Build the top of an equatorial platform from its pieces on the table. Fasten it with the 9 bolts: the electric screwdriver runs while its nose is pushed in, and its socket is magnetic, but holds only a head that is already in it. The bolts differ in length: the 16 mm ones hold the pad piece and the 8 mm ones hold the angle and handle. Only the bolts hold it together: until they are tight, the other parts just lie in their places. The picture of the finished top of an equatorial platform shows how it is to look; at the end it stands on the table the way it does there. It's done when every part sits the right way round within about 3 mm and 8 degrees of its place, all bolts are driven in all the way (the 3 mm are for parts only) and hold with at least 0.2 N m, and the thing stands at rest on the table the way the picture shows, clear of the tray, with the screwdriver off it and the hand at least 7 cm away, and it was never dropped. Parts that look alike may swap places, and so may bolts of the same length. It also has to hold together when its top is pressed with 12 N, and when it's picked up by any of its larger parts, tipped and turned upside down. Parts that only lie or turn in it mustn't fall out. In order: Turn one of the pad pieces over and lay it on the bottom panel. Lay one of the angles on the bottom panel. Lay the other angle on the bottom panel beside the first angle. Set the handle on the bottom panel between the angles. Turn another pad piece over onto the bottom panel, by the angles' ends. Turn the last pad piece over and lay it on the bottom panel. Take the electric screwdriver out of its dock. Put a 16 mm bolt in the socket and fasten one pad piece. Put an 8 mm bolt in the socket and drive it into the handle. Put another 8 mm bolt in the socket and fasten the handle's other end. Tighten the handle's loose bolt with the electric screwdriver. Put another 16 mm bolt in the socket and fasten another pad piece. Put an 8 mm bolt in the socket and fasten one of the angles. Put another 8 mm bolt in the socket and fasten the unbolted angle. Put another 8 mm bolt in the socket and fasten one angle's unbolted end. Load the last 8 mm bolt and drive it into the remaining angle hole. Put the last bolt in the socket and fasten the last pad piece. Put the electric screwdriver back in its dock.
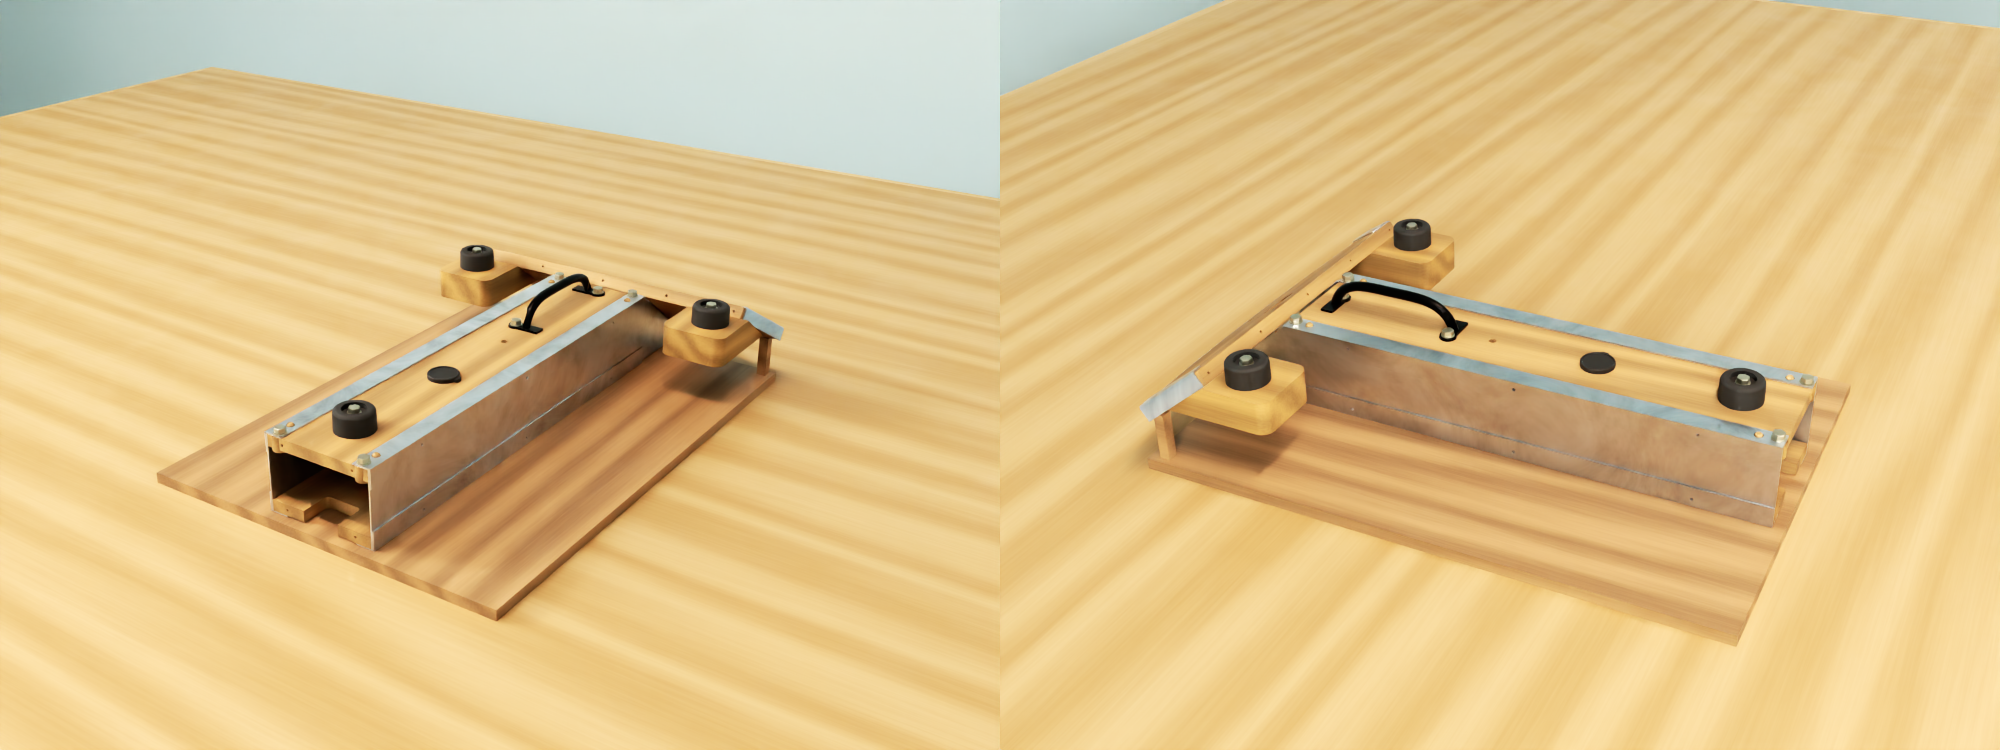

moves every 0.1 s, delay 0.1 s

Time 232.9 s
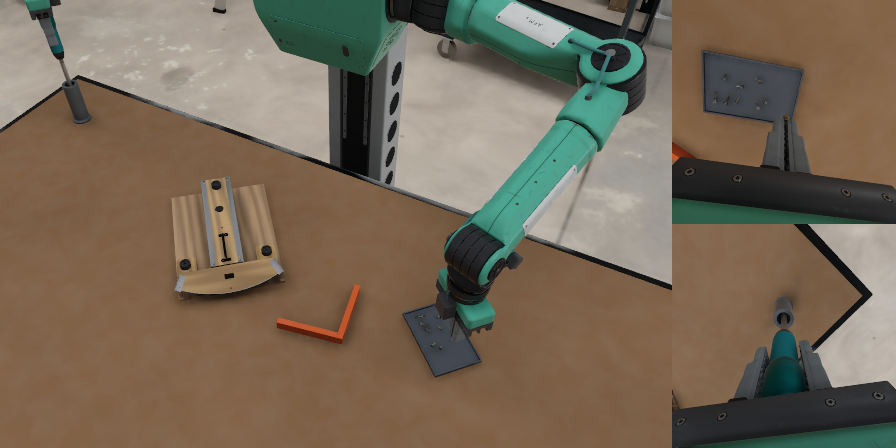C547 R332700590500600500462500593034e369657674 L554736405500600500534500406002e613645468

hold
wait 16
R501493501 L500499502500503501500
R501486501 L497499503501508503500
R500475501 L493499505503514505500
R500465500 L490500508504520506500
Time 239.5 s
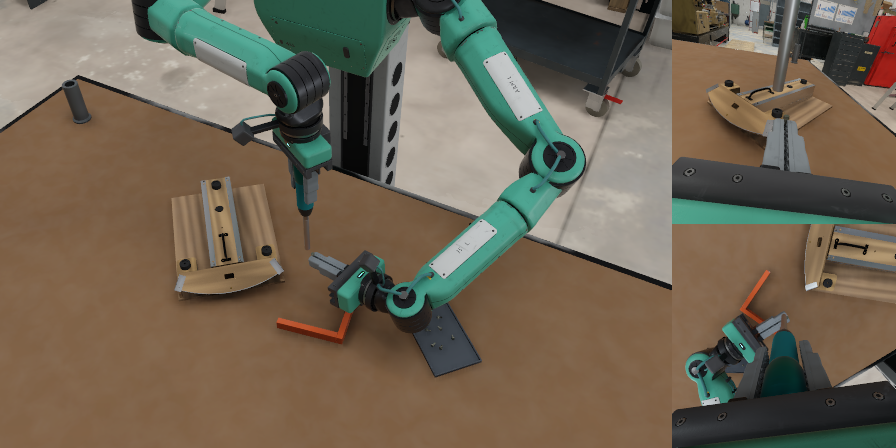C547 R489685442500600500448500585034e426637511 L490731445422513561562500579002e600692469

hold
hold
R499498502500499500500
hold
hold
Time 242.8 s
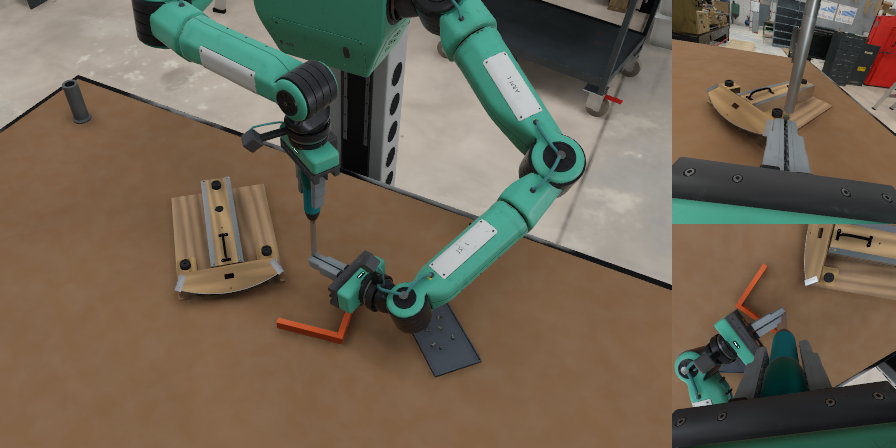C547 R491690444500600501447500585034e426640510 L490731445422513561562500579002e600692469

hold
R499500501
R499500501
R499500502
R500500502
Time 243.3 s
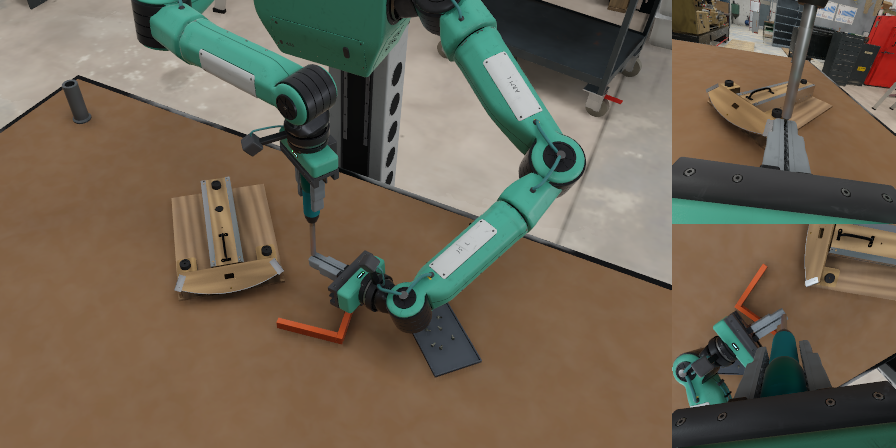C547 R491691444500600501447500585034e425640510 L490731445422513561562500579002e600692469

R499498502
hold
hold
R500498502
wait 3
R500499502
R500501502
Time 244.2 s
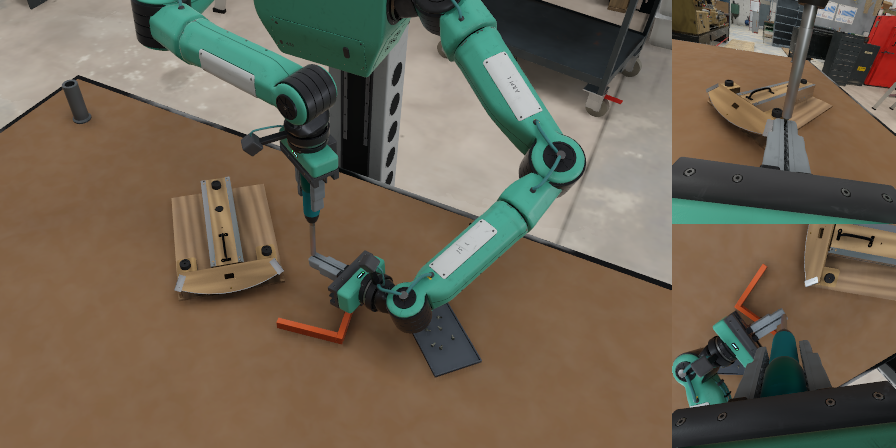C547 R491691444500600501447500585034e425640510 L490731445422513561562500579002e600692469

R500503502
R499504501
R499504501
hold
R500503502
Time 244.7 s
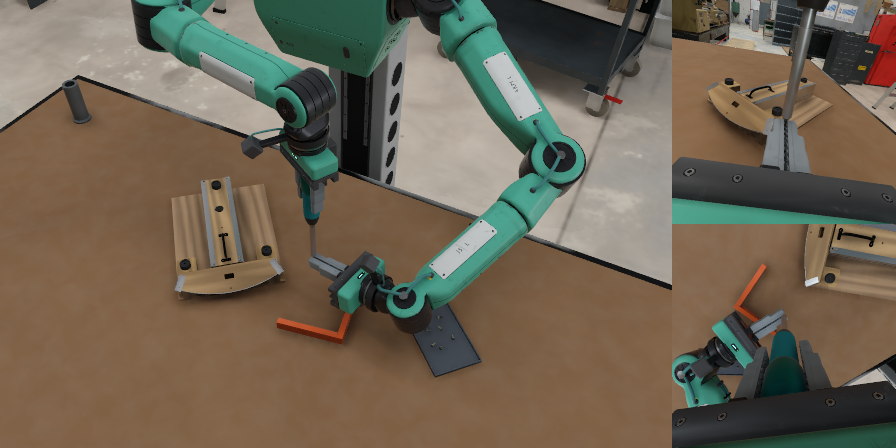C547 R491693444500600501447499585034e425641510 L490732445422513561562500579002e600692469

hold
R501503502 L500496501501500501500
R500503502 L499497501502500503500
L499497502503500504500
L499497502503500504500
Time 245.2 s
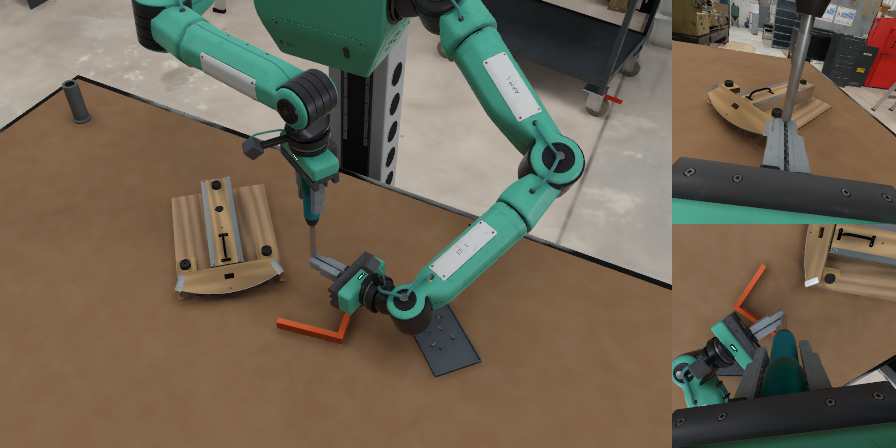C547 R491693444500600501447499585034e425641510 L490731445422511562562500578002e600692469

L499497502503500504500
L499497502503500504500
R500501501 L499497502503500504500
L499497501503500503500
R501501501 L499497502502500503500
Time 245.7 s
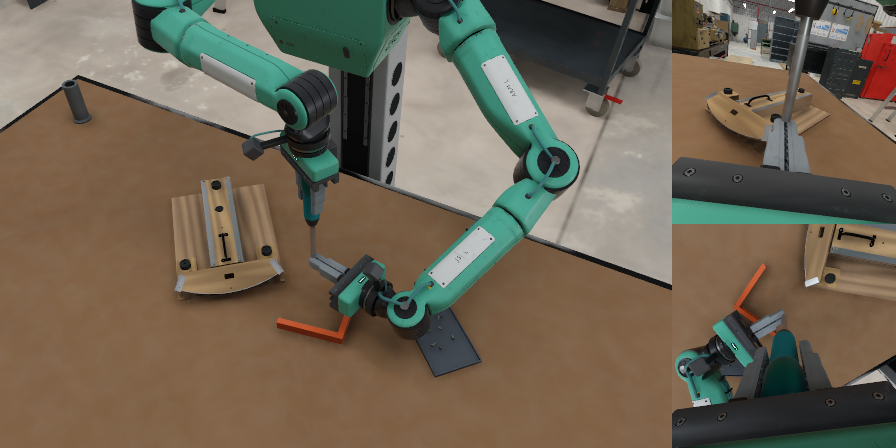C547 R491693444500600501447499585034e425641510 L490731445422503562562500578001e598695469

hold
R501501502
R500501502
R499500502
R499499502
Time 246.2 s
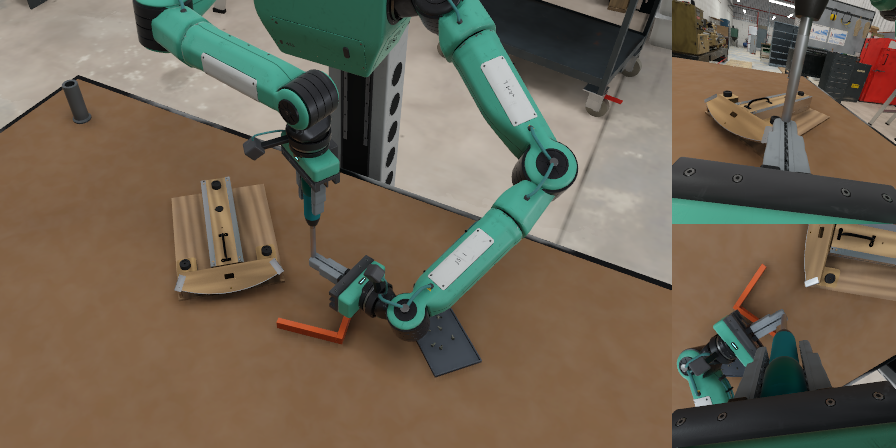C547 R491693444499600501447499585034e426641510 L490731445422501562562500578001e598696470

R500498501
R500497501
hold
R500498502
hold
hold
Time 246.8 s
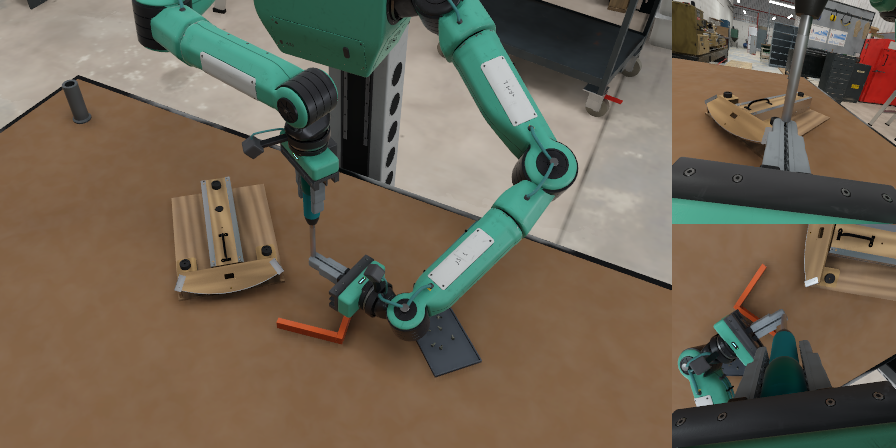C547 R491693444500600501447499585034e426641510 L490731445422500562562500578002e598696470

hold
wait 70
L500500501500500500510
hold
hold
hold
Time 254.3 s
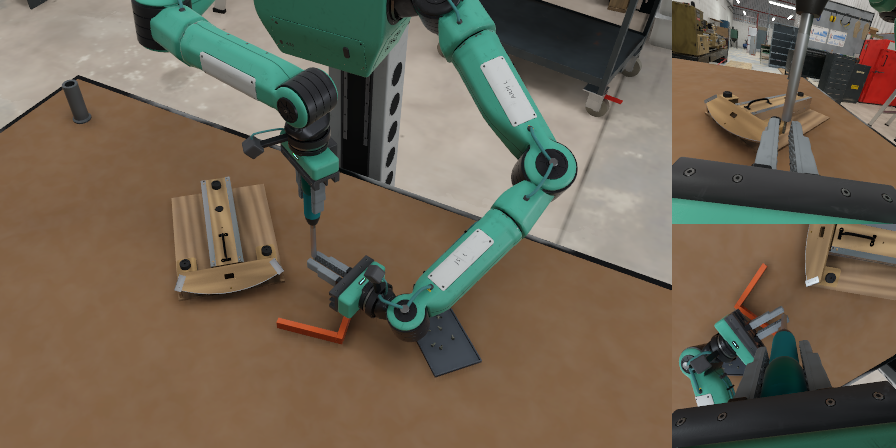C547 R491693444500600501447500585034e425641510 L490731445422500562562500578012e598696470

hold
R500493502 L502498500
R499486502 L505498497
R495478507 L511498493
R488473515 L516498488
R478476525 L522499487499500496500
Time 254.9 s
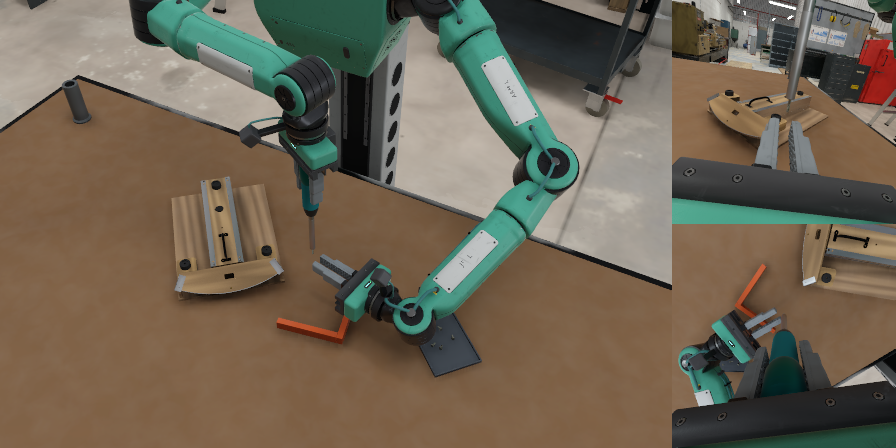C547 R490687445500600500447500585034e424639511 L494731442422500562562500578012e598696470

R470483534 L527500487498500492496
R465489540 L532502489497499485500
R464494543 L534504491497498479500
R464499543 L535506493496497472500e522467501
R463501542 L536508494494495468500
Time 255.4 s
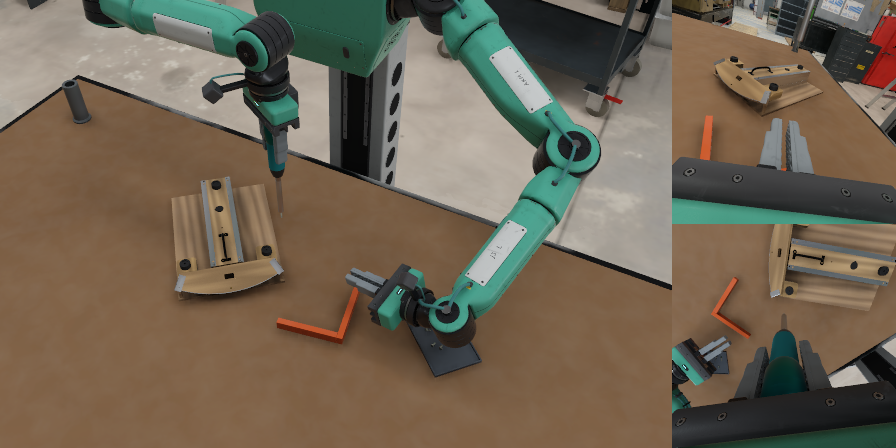C547 R473681464500600500447500585034e402634519 L510733435423523560559488580006e606688471

R462503541 L537509495493493466500
R463505541 L537509495492492466500
R464507541 L538508494491490467500
R464508542 L539508495490488468500
R465511542 L540509496490486469500
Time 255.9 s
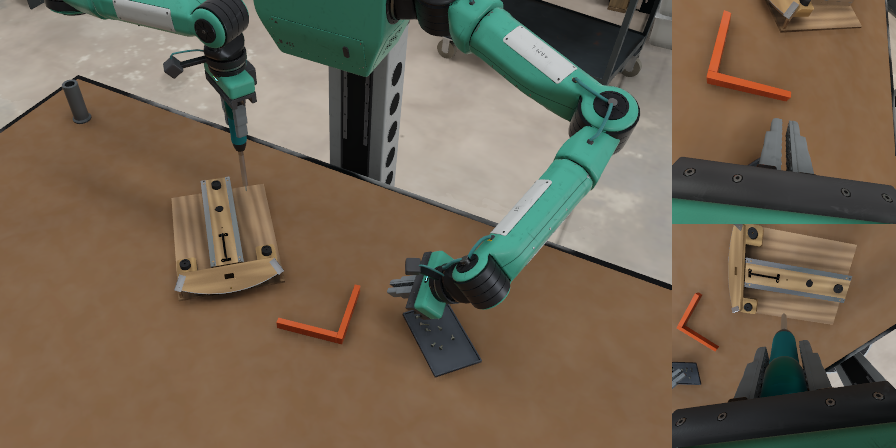C547 R454684485500600500447500585034e378637534 L530738431445572542531471590006e619671474

R467515542 L539510497488485469500
R468519540e469512538 L537513498487485471500
R468522537500501500500 L535515498487485474500e508492506
R473523530 L528515499488486478500
R481522522 L520513500489489482500
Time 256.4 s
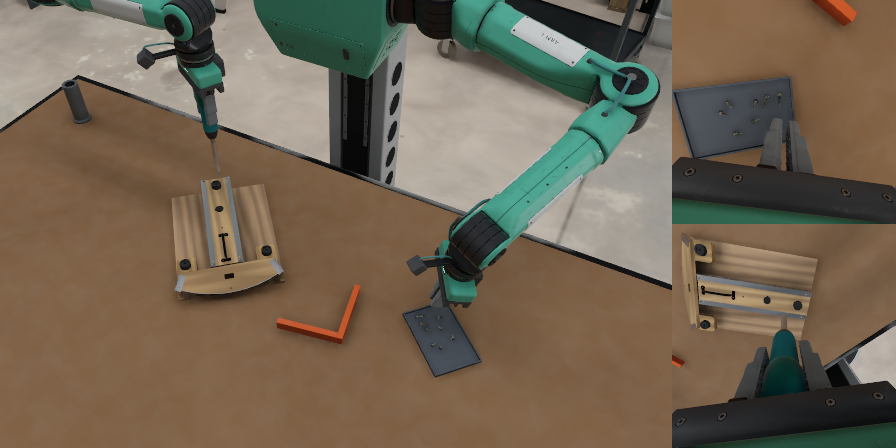C547 R436694505500600499448501585034e360643555 L550745429483598513492486599006e627663481

R490519513 L512514502491492487500
R496514507 L506511503494494491500
R499507503 L503506502496497495500
hold
R500499502
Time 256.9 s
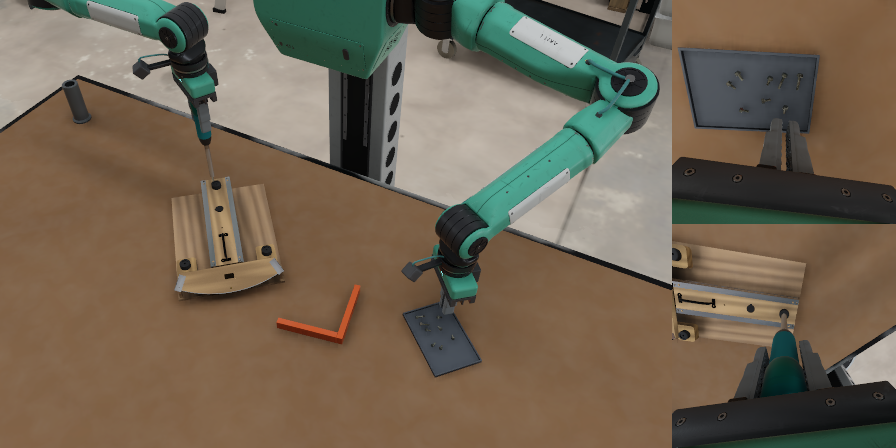C547 R433702510500600500448500585034e355648562 L555751430500600499479501598006e627663481

hold
hold
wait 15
R501500502
R503502502
R503502502
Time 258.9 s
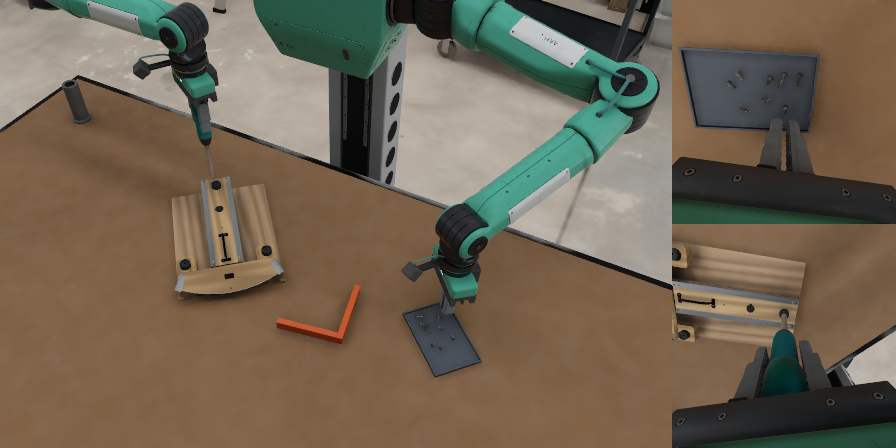C547 R433702510500600500448500585034e355649562 L555751430500600499479501598006e627663481

R501501502
R500501502
R500501502
R500500501
hold
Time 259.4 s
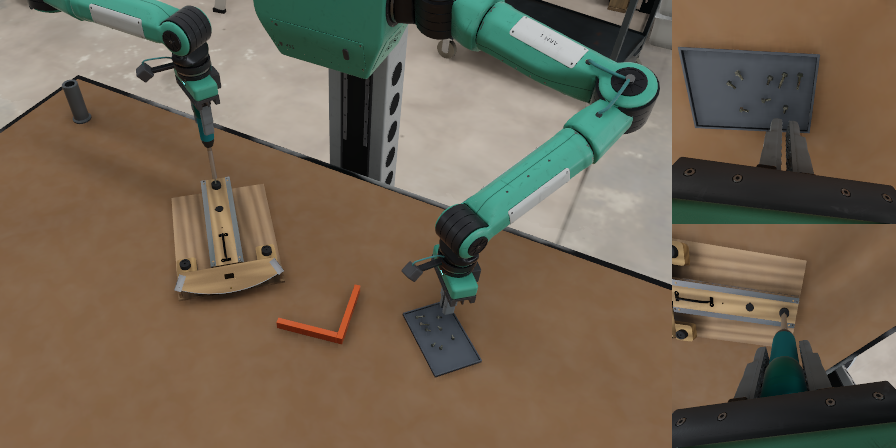C547 R434704510500600500448500585034e356650561 L555751430500600499479501598006e627663481

R500499501
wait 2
R500499502
hold
R500500501
hold
R500498502
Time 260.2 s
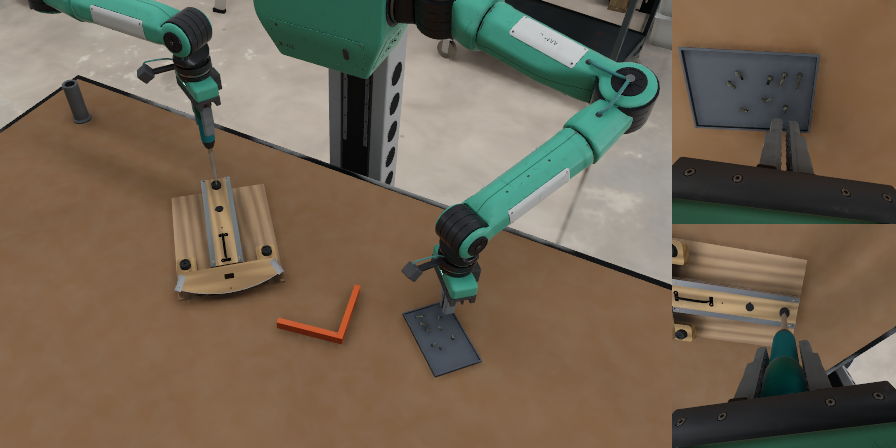C547 R434704510500600500448500585034e356650561 L555751430500600499479501598006e627663481

R499499502
hold
hold
R500499501
hold
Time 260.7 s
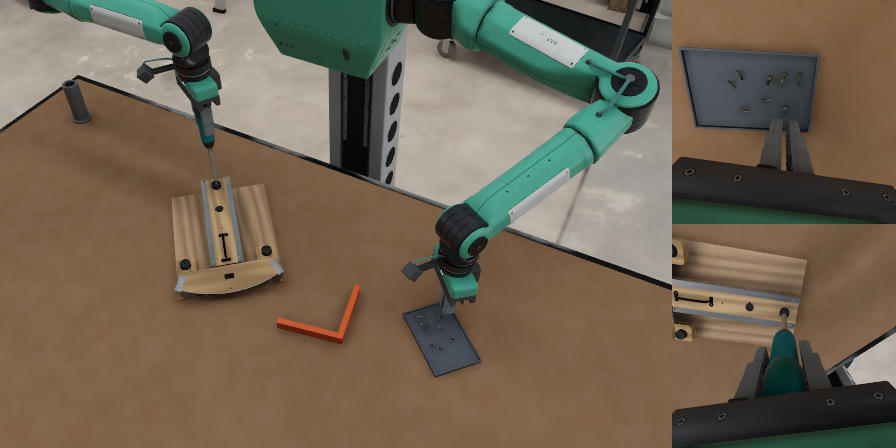C547 R434704510500600500448500585034e356650561 L555751430500600499479501598006e627663481

hold
R499500501
R499501501
R498503501
R499504501500500500500
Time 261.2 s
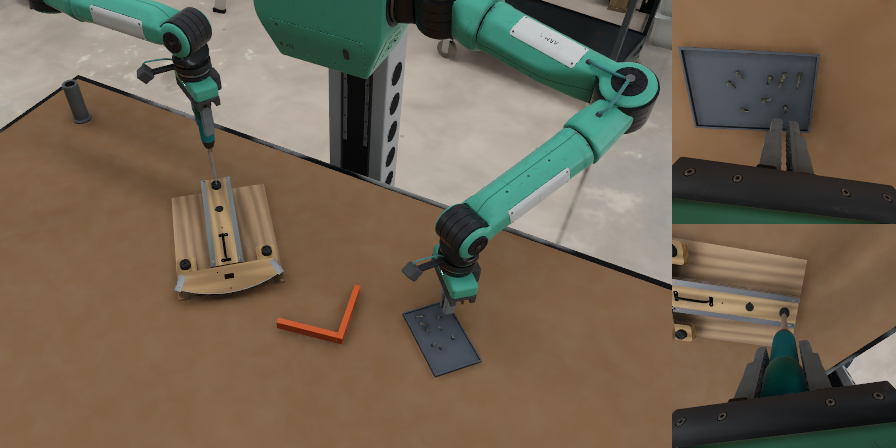C547 R434704510500600500448500585034e356650561 L555751430500600499479501598006e627663481

R499504501
hold
hold
R500502501
R500499502
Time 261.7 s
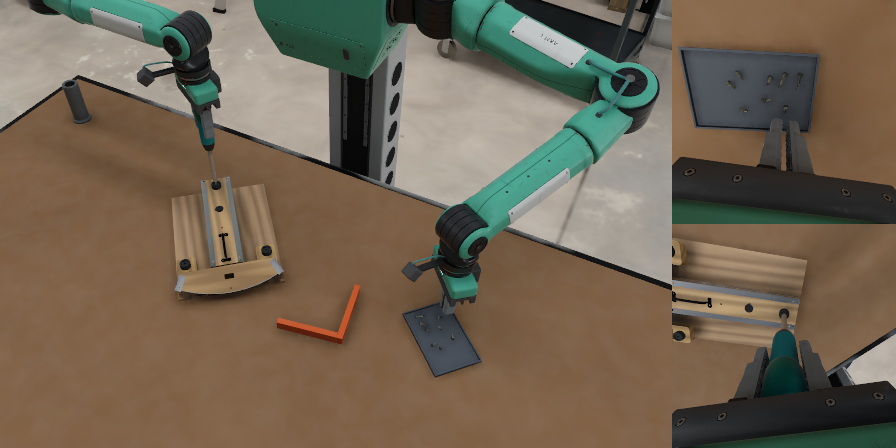C547 R434706510500600500448500585034e356651561 L555751430500600499479501598006e627663481

hold
hold
R499498501
hold
R499499500
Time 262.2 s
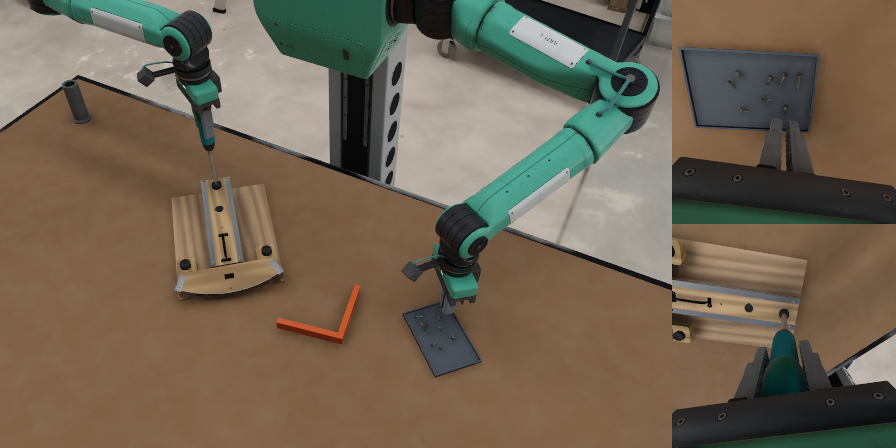C547 R434706510500600500448500585034e356651561 L555751430500600499479501598006e627663481

R499499500
hold
hold
R500499502
hold
R501498501
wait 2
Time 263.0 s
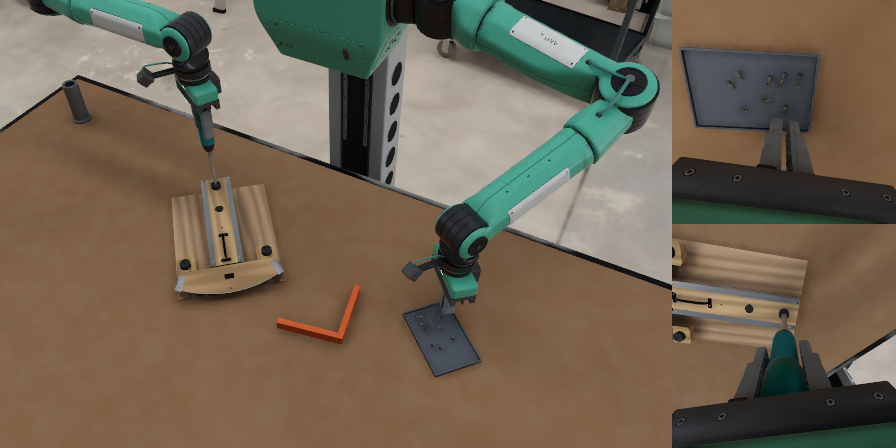C547 R434706510500600500448500585034e356651561 L555751430500600499479501598006e627663481

hold
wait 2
R499500501
R499502501
R499504501
R499504502
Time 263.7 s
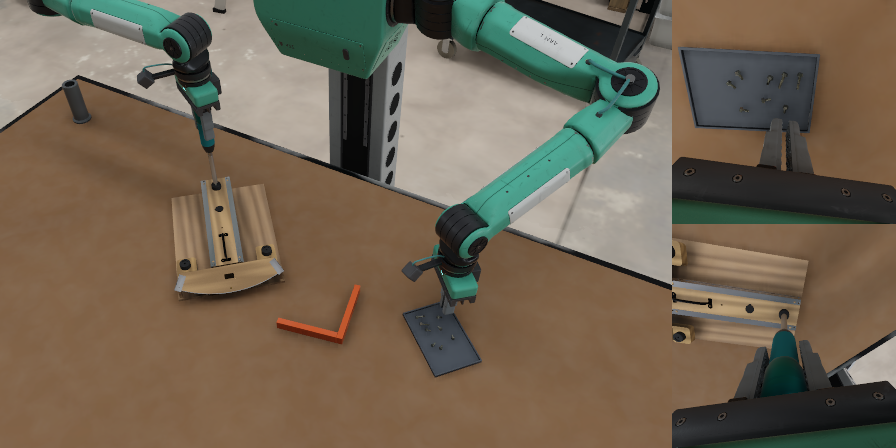C547 R434707510500600500448500585034e356651561 L555751430500600499479501598006e627663481

R500504502
hold
hold
hold
hold
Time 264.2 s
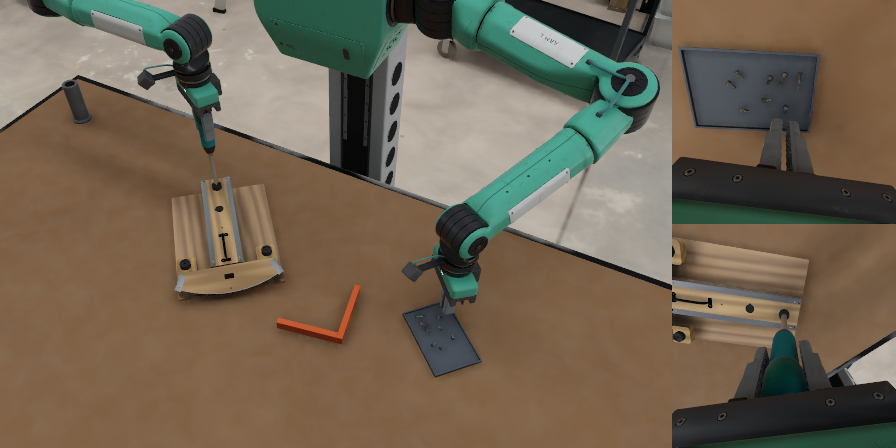C547 R434707510501600500448500585034e356652561 L555751430500600499479501598006e627663481

R499502502
hold
hold
hold
R500502501
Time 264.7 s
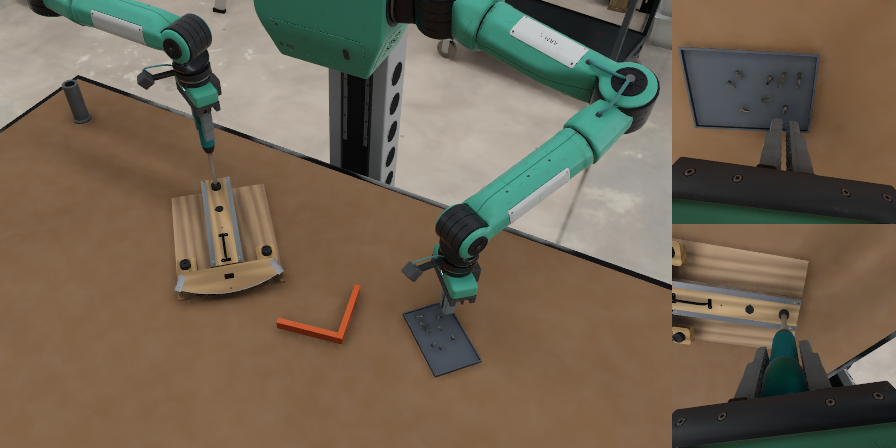C547 R434707510500600500448500585034e356652561 L555751430500600499479501598006e627663480

hold
R500502501
hold
R501502502
hold
